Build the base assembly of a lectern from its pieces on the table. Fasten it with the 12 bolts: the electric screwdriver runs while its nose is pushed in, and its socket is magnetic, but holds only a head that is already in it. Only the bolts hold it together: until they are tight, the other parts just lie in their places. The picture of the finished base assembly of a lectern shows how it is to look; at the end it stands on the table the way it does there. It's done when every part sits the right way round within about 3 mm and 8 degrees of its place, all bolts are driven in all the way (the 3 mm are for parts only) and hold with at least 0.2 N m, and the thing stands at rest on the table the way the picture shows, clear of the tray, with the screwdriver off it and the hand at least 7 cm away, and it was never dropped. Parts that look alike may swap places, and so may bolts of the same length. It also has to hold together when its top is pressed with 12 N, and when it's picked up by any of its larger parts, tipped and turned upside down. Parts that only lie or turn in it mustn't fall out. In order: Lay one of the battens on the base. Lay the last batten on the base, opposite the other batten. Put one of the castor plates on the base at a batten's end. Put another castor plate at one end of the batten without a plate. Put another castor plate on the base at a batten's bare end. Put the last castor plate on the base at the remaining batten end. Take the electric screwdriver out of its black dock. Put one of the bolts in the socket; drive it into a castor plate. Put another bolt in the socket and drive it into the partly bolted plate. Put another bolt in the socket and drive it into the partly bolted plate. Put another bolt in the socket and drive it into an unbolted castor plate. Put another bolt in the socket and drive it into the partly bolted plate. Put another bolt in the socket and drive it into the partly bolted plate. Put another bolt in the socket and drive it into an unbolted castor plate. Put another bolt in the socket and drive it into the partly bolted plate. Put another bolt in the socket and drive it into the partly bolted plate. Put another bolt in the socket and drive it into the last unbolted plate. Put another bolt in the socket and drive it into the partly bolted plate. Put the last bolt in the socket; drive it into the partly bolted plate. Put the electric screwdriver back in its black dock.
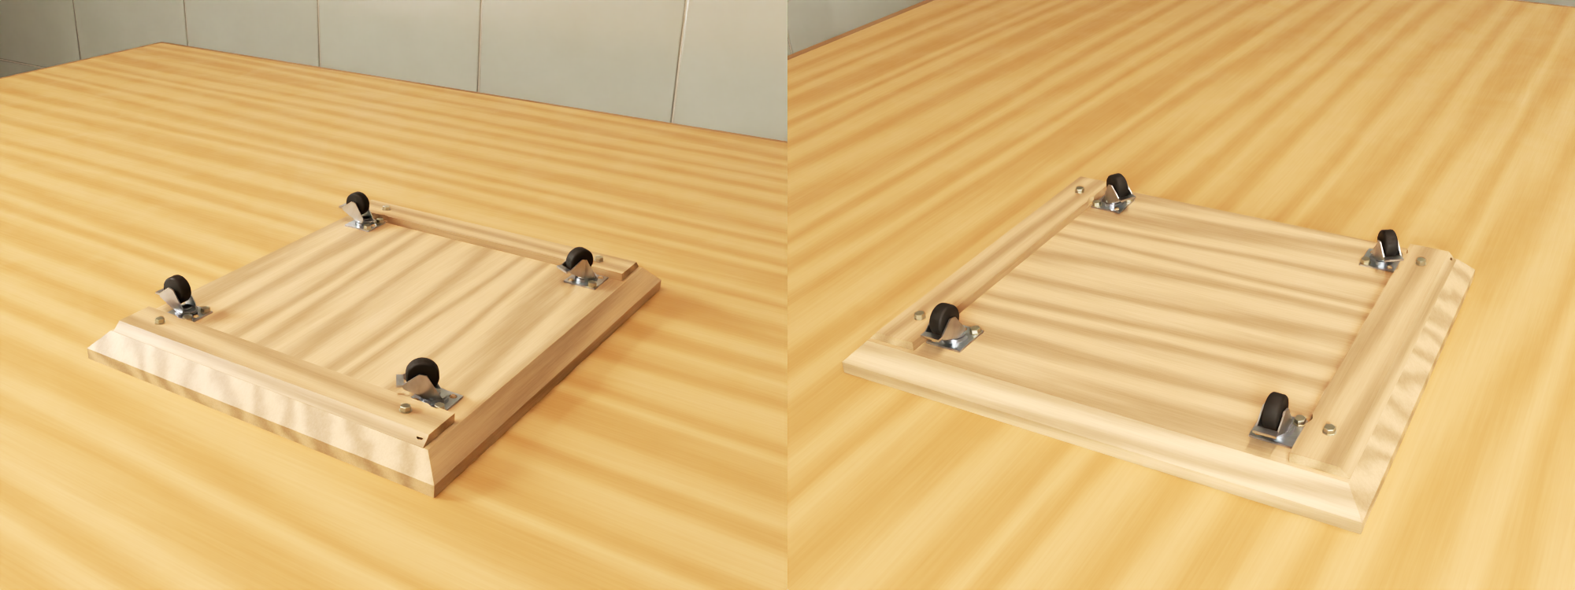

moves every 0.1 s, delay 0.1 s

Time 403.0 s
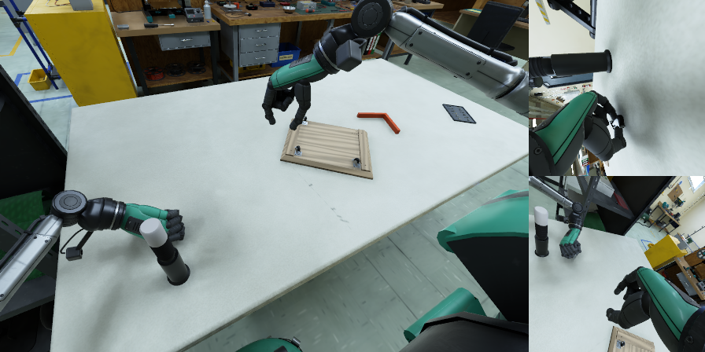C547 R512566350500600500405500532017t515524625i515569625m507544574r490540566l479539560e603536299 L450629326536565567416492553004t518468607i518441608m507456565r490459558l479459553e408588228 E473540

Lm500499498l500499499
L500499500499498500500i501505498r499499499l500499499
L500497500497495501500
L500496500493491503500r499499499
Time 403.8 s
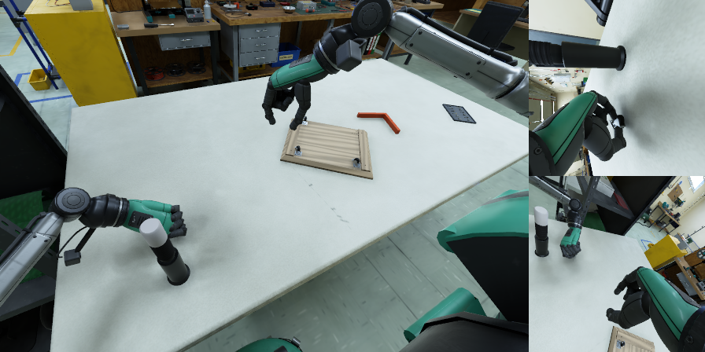C547 R512566350500600500405500532017t515524625i515569625m507544574r490540566l479539560e603536299 L450628326517578561406494533004t518468607i519441608m507455563r490457556l478458551e406587227 E473540

L500498501486482502500
L500498500487483501500
L501498500487483500500
L501499501486482499500
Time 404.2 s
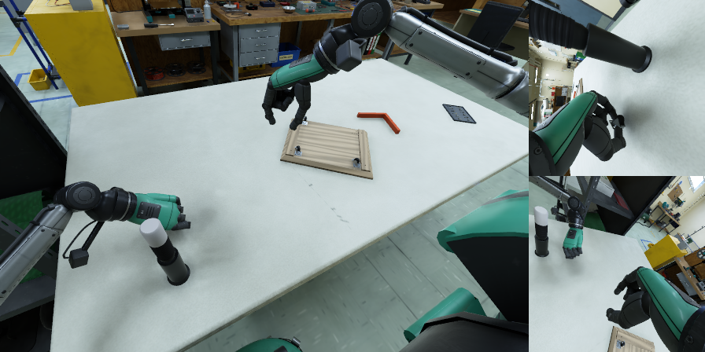C547 R512566350500600500405500532017t515524625i515569625m507544574r490540566l479539560e603536299 L449628326501589546400496508004t517468607i518441608m507455563r490457556l478458551e406586229 E473540

L500498501486482498500
L500498500487482497500
L500499500487482496500t501495496
L500499500487482495500
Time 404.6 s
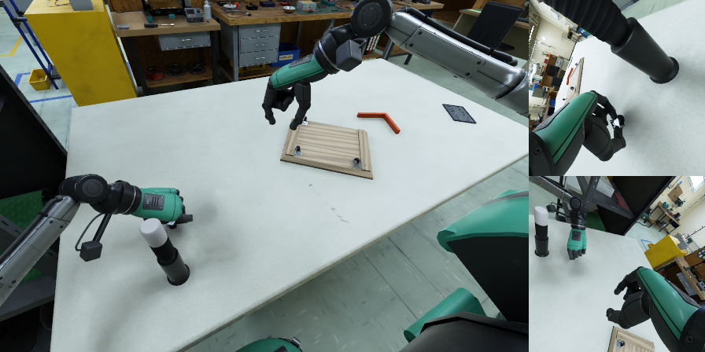C547 R512566350500600500405500532017t515524625i515569625m507544574r490540566l479539560e603536299 L449628325494597525402499482004t517468607i518441608m507455563r490457556l478458551e408586232 E473540

L499499500487483494500
L499499500488483494500t501495497
L500500501489482493500
L500501500489482492500
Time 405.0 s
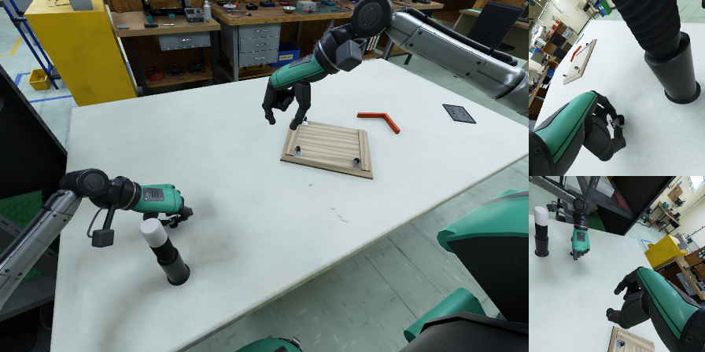C547 R512566350500600500405500532017t515524625i515569625m507544574r490540566l479539560e603536299 L449627325499600506410501457004t518467607i518441608m507455563r490457556l478458551e409586233 E473540

L499501500489483491500e500501500
L499500500490483491500
L499500500491482490500
L499500500492482490500
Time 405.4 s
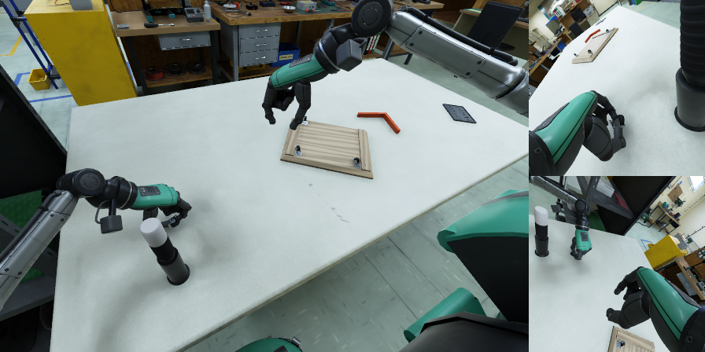C547 R512566350500600500405500532017t515524625i515569625m507544574r490540566l479539560e603536299 L449628324513599491425504434004t518467607i518441608m507455563r490457556l478458551e410587232 E473540

L499501500492483489500
L499502499493483488500
L500502499494482488500
L499503499494482488500
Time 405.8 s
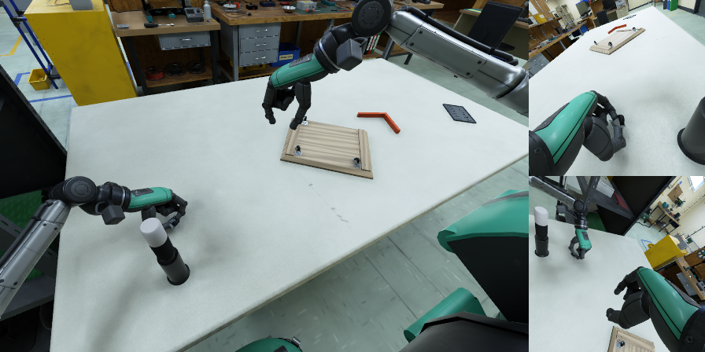C547 R512566350500600500405500532017t515524625i515569625m507544574r490540566l479539560e603536299 L449628324533593486446506416004t518467607i518441608m507455563r490457556l478458551e411590228 E473540

L499503499495483487500
L499504499496483487500
L499504499497482487500
L500503499498484488500
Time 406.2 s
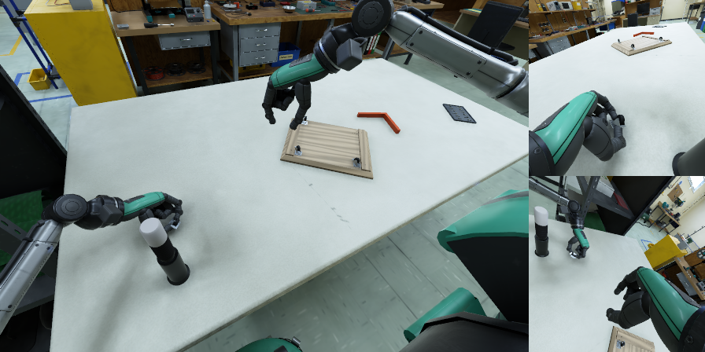C547 R512566350500600500405500532017t515524625i515569625m507544574r490540566l479539560e603536299 L450629324553584491471508405004t518467607i518441608m507455563r490457556l478458551e413594221 E473540

L500502499499487490500
L501502500500492493500
hold
L501501500500499500500t501497498i500503499
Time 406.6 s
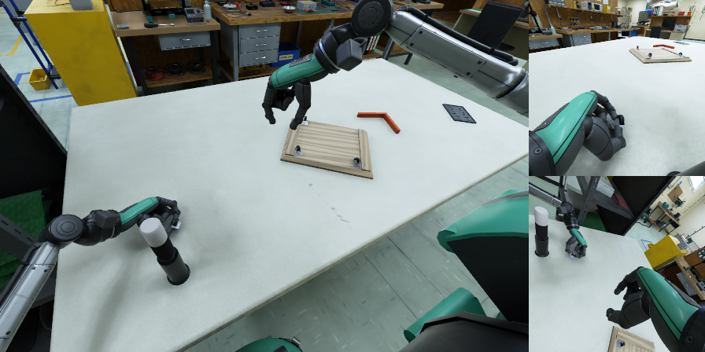C547 R512566350500600500405500532017t515524625i515569625m507544574r490540566l479539560e603536299 L450630324565576499488509401004t518467607i519441608m507455563r490457556l478458551e415597217 E473540

L500501500t500499500i500501500
Lt500501500i500499500
Lt500502500i500498500
Lt500503500i500497500
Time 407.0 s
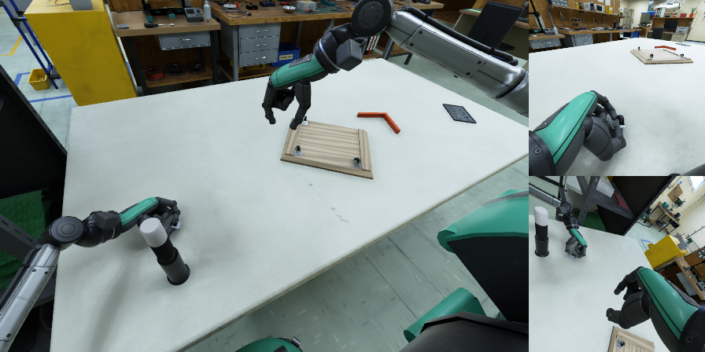C547 R512566350500600500405500532017t515524625i515569625m507544574r490540566l479539560e603536299 L450630324564577500489509401005t517468607i518441607m507455563r490457556l478458551e415597217 E473540

hold
Lt500504500i499494501m500500501r500500501
Lt499508499i498490500m500501505r500503503l500500503
Lm500502507r500502506l501502505
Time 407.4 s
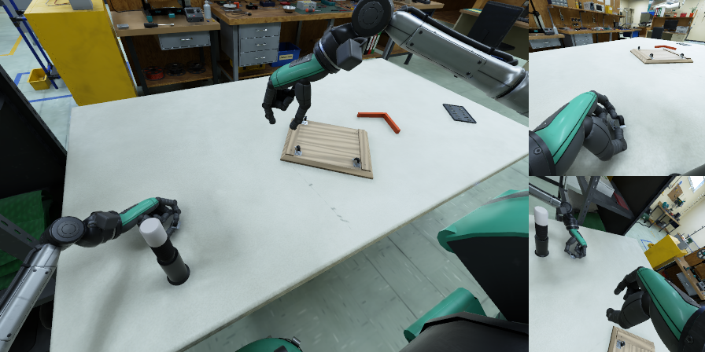C547 R512566350500600500405500532017t515524625i515569625m507544574r490540566l479539560e603536299 L450630324564577499489509401012t517472607i518436608m507455563r490458556l478458551e415597217 E473540

Lm500501507r500501504l500501503
Lm499500506r500500503l501502505
Lr500500502l500501504
Lt500499500m500500503r500500502l500502503
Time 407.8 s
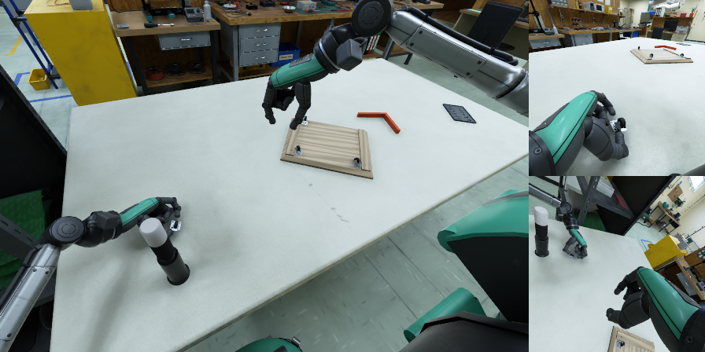C547 R512566350500600500405500532017t515524625i515569625m507544574r490540566l479539560e603536299 L450630324564577500489509401021t517479606i517429608m506457572r490460562l479460557e415597217 E473540

Lr500500502l500500502
Lm500500501r500500502
Lr500500502
Lr500500502
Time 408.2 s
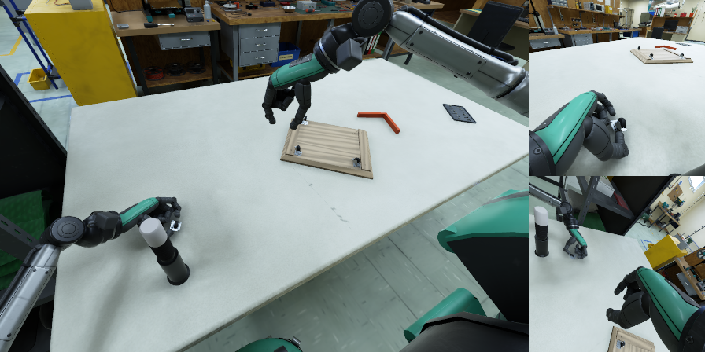C547 R512566350500600500405500532017t515524625i515569625m507544574r490540566l479539560e603536299 L450630324564577500489509401020t517478606i517429608m506457574r490460565l479461560e415597217 E473540

hold
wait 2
L500499500
L498496500
L496493500
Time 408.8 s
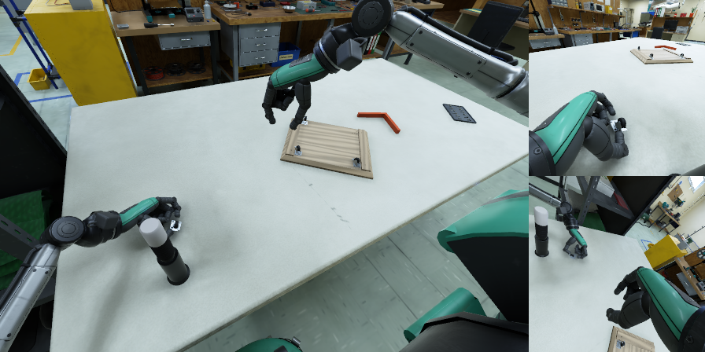C547 R512566350500600500405500532017t515524625i515569625m507544574r490540566l479539560e603536299 L450629324564577500489509401020t517478606i517429608m506457574r490460566l479461560e415597217 E473540

L493490500
L492487501500502501500
L495486508503508505500t500499500i500501500
L501487515505514509500t501500500
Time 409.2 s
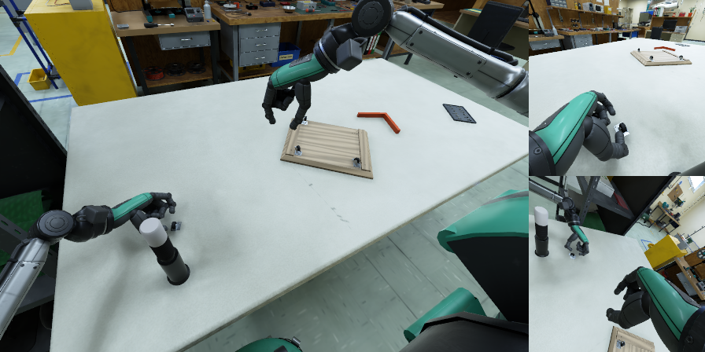C547 R512566350500600500405500532017t515524625i515569625m507544574r490540566l479539560e603536299 L447624326562579498483510402020t517478606i517429608m506457574r490460566l479461560e413595220 E473540

L506491520506517512500t500497499i500503499m500500499r500500499l500500499
L508494521507518513500t501495499i501505498m500500497r500500497l500500497
L510495521507519514500t500493499i501506498l501500497
L510495521507519514500t500501501i500499501m500500501r500500501l500500501
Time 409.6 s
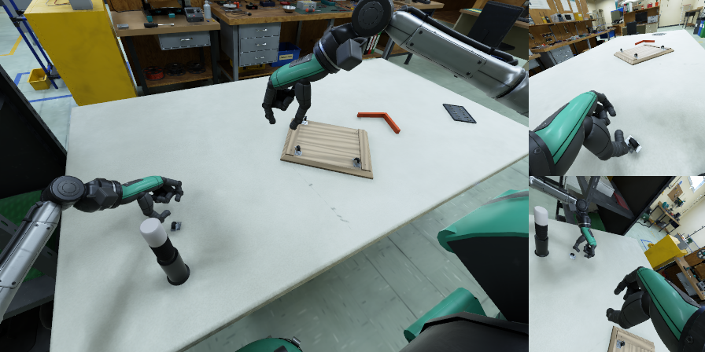C547 R512566350500600500405500532017t515524625i515569625m507544574r490540566l479539560e603536299 L450622334545589491456514411013t517473605i518434606m506457572r490460564l479461557e414588234 E473540

L510494521508519513500l500500502
L510495521508519513500
L509495521507518514500
L509495520507518514500
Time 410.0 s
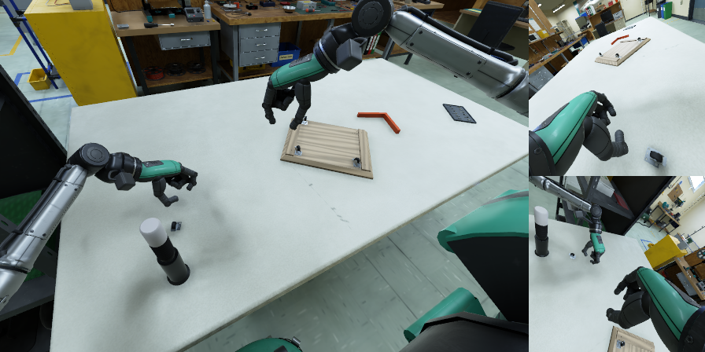C547 R512566350500600500405500532017t515524625i515569625m507544574r490540566l479539560e603536299 L453620343523597492430511429017t517476607i517431608m506457574r490460566l479461559e418579249 E473540

L510495520508519513500
L510496519507518513500
L507497516506515511500
L505498512504511508500
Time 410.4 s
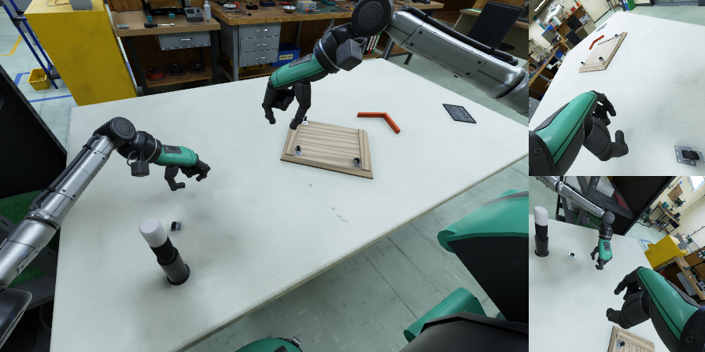C547 R512566350500600500405500532017t515524625i515569625m507544574r490540566l479539560e603536299 L456619351504600498413502451017t517476607i517431608m506457574r490460566l479461559e426569261 E473540

L502499506502505504500e505488508
hold
L499500500501500500500
hold
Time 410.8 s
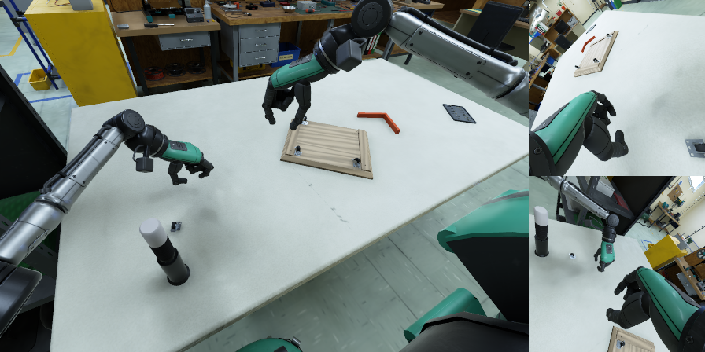C547 R512566350500600500405500532017t515524625i515569625m507544574r490540566l479539560e603536299 L457619353500600500411500455017t517476607i517431608m506457574r490460566l479461559e427566263 E473540

hold
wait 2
L500499499
hold
hold
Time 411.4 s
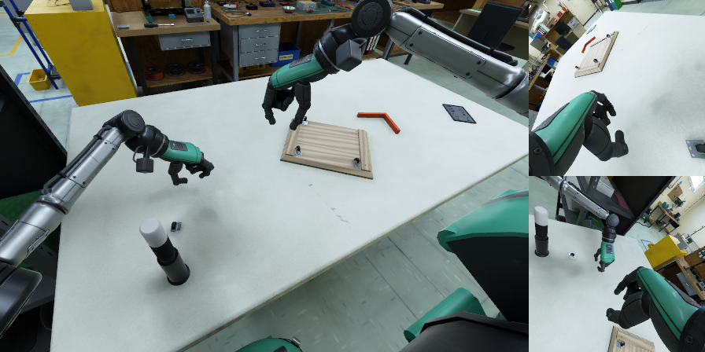C547 R512566350500600500405500532017t515524625i515569625m507544574r490540566l479539560e603536299 L457619353500600500411501455017t517476607i517431608m506457574r490460566l479461559e427567263 E473540

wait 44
Lt500499500i500501500
L499500494500502500500t500498499i500502499
L497500486500506500500t500496499i500504499m500500498r500500498l500500499
L493501474500510499500t500491497i501508497m500500497r500500497l500500497
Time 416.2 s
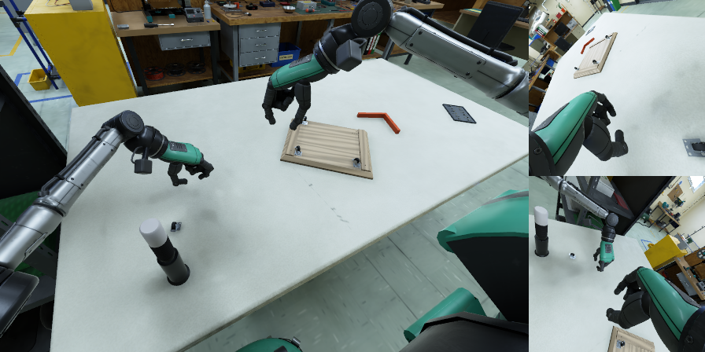C547 R512566350500600500405500532017t515524625i515569625m507544574r490540566l479539560e603536299 L456619350500600500409500459014t517474606i517433607m506457574r490460565l479461559e425569261 E473540

L490500463500515498500t501486495i502513494m500500497r500500497
L488500456500517497500t501489496i502510496m500500497r500500497l501499497
L487500455500518497500t501494499i501506499m500500497r500500497l501499498
L488503459500516498500t500509504i498491505m500500502r500500502l500501503
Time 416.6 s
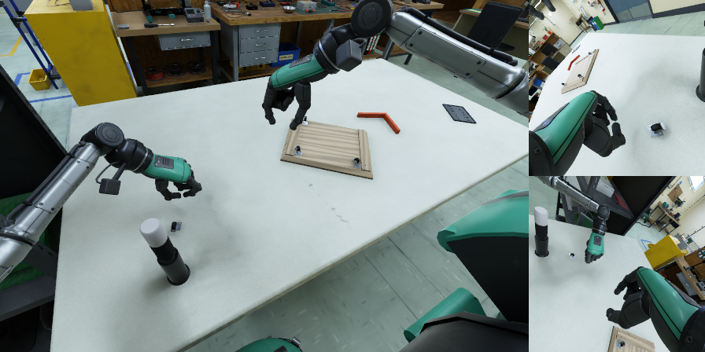C547 R512566350500600500405500532017t515524625i515569625m507544574r490540566l479539560e603536299 L452619333504600501402504481000t518461602i519444603m506457569r490460561l479460555e415576250 E473540

L491507465500513498500m500500502r500500502l500501504
L495510477499509499500
L498512490m500500502r500500502
L501514498r500500502
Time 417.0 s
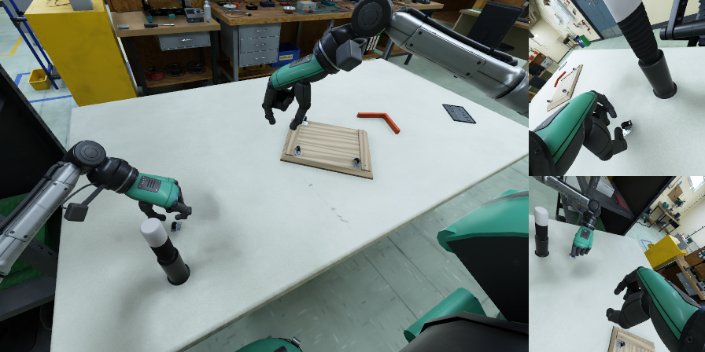C547 R512566350500600500405500532017t515524625i515569625m507544574r490540566l479539560e603536299 L449623323505600501400505495010t518471606i517435608m506457572r490460564l479461559e411580243 E473540

L501514500m500500502r500500502
L501512500m500500502
L500509500
L500505500
